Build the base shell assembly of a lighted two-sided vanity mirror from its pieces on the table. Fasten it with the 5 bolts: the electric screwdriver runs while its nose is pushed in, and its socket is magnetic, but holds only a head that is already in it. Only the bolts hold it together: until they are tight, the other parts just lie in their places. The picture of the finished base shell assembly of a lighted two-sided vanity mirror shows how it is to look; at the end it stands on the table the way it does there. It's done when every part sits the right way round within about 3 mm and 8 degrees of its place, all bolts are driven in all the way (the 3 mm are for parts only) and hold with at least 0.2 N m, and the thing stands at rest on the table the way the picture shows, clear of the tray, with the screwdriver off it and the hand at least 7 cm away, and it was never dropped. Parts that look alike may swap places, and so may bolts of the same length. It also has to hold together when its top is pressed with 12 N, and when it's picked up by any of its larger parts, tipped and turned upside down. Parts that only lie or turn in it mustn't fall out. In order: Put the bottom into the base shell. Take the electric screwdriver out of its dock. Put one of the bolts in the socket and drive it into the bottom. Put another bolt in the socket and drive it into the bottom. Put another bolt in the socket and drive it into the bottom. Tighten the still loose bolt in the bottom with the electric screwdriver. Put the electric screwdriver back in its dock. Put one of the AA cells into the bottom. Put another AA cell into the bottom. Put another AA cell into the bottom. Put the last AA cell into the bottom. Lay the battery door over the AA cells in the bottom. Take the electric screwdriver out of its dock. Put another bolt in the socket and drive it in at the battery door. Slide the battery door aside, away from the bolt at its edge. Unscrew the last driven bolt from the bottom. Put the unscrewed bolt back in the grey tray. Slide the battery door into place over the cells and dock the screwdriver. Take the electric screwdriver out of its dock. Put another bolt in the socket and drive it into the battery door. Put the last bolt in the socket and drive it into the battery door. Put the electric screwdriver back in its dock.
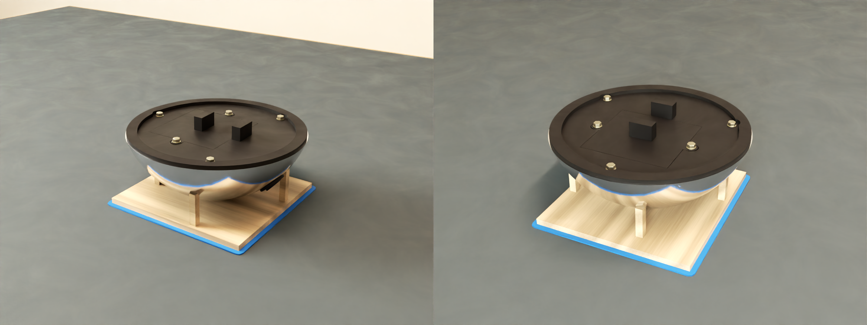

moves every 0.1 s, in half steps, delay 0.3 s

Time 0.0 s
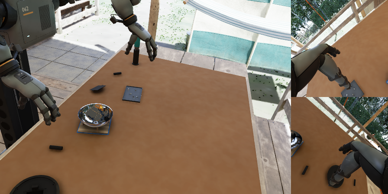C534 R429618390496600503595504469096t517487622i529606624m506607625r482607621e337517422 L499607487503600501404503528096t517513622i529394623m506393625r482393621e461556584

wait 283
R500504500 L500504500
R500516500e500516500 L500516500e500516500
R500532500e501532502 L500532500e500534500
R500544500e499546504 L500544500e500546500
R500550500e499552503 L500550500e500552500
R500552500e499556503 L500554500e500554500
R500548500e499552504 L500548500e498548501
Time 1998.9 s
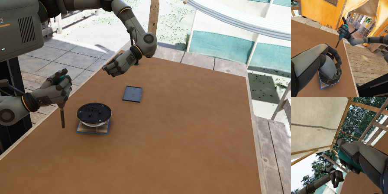C534 R445600419539469587587481455000t569594578i524536585m506525570r488522562e314622390 L464616470419558511508492599000t516458606i524449608m506457570r487460563e459565553

L491504499490532484500
L491504499490532484500t500501500i500498500
L491506499488532485500t500501500i500499500
L491506499488532485500i500499500
L492506501489532487500t500501500
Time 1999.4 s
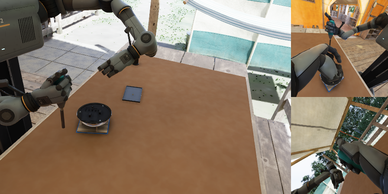C534 R445600419539469587587481455000t569594578i524536585m506525570r488522562e314622390 L463618471435571527537499593000t517464608i525443609m506456575r487460566e459565546

L492506501489534487500t500501500i500499500e498490475
L490506501489534487500t500501500
L489506500490534489500t500501500
L489510500488534490500
L492510501488534490500
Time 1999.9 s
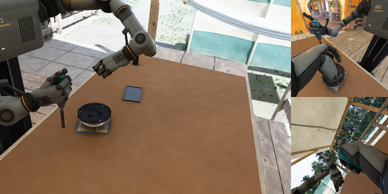C534 R445600419539469587587481455000t569594578i524536585m506525570r488522562e314622390 L463620471455582535563501577000t517465608i525442609m506456575r487460566e459564539

L492508501490534489500
L492508501490534491500
L490508501488536491500
L491510503488536491500
L492508503491534493500
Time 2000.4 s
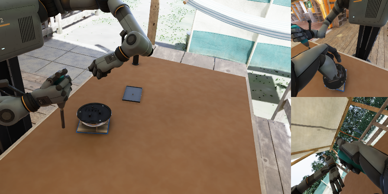C534 R445600419539469587587481455000t569594578i524536585m506525570r488522562e314621390 L462624471476590537585500553001t517466608i525441609m506456575r487460566e459562535

L492510503491534493500
L490510501489536493500
L490510501490536495500
L492510503492536494500
L493510505492536494500
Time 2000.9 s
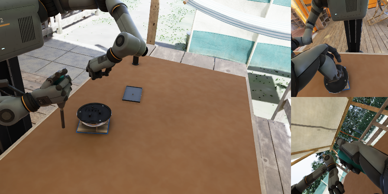C534 R445600419539469587587481455000t569594578i524536585m506525570r488522562e314621390 L461627471495594533597497522001t517466608i525441609m506456575r487460566e458561532

L492510503492536494500e495488491
L491512503492536496500
L491512503494536496500
L492512503494536496500
L495512504492536496500
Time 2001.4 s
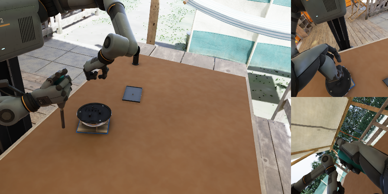C534 R445600419539469587587481455000t569594578i524536585m506525570r488522562e314622390 L460631471511597523599493485001t517466608i525441609m506456575r487460566e457559529

L495514504493536498500
L493514505495536498500
L492514503495536498500
L492512503495536498500
L492512503497538497500
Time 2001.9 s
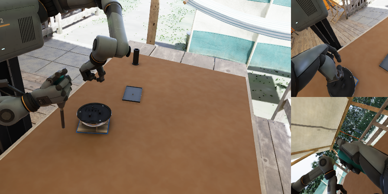C534 R445600419539469587587481455000t569594578i524536585m506525570r488522562e314622390 L460634470519597513589489456001t517466608i525441609m506456575r487460566e457558528

L495512504497538497500
L495514504497536499500
L494514502497536499500e495490493
L492514503499538498500
L492514503499538498500
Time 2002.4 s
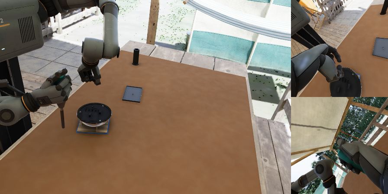C534 R445600419539469587587481455000t569594578i524536585m506525570r488522562e314622390 L458638469524597502568484429001t517466608i525441609m506456575r487460566e456557527

L494516502499536498500
L494516502499536498500
L495516504499536498500
L495516504501538497500
L494516502503538497500
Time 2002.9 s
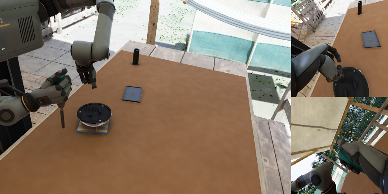C534 R445600419539469587587481455000t569594578i524536585m506525570r488522562e314622390 L457642468524597492539483410001t517466608i525441609m506456575r487460566e455555526

L494516502503536497500
L494516502501536497500
L494516502504536499500
L494518502506538498500
L496518501505536496500
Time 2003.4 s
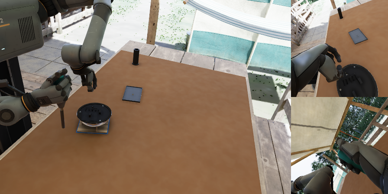C534 R445600419539469587587481455000t569594578i524536585m506525570r488522562e314622390 L455647468523596486505484401001t517466608i525441609m506456575r487460566e455555525

L496518501505536496500
L494518502505536496500
L494518502505534496500e493494487
L496518501505530496500
L496518499505524496500
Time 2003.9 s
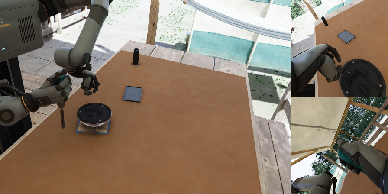C534 R445600419539469587587481455000t569594578i524536585m506525570r488522562e314622390 L453652467519597483467490406001t517466608i525441609m506456575r487460566e454554522

L494518500503520497500
L496520501502514499500
L497524503
L499522503
L498512501
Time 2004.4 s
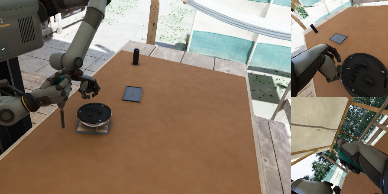C534 R445600419539469587587481455000t569594578i524536585m506525570r488522562e314622390 L451657467518597482448494415001t517466608i525441609m506456575r487460566e453554519

hold
hold
hold
hold
hold
hold
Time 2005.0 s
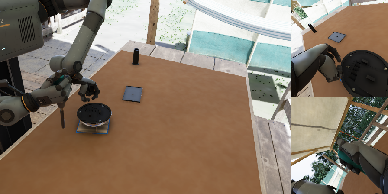C534 R445600419539469587587481455000t569594578i524536585m506525570r488522562e314622390 L451661467517597482447494415001t517466608i525441609m506456575r487460566e453557518

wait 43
L502504495504504499500
L508510487507508502500
L510514481510508503500
L510516480510508503500
L507516485508508504500
L502512495504504501500
